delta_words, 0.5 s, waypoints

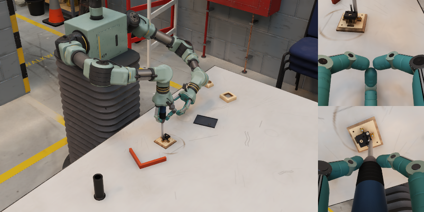R 32 1060 1470, 0 100 1, -100 0 6, 24, tips 0 -21 144, 18 7 144, -16 11 144. L 107 1146 1632, -54 47 -70, -83 -44 35, 7, tips 0 12 133, 10 -6 133, -10 -6 132. Base. Camera 1204, 1 56 83, 100 -2 0

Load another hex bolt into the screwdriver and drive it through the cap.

R up 3 near 2 tipaway 0 close 15t500519491i475492486m520479483 L near 1 tipaway 0 close 1t500500500i500500500m500500500 B500500500
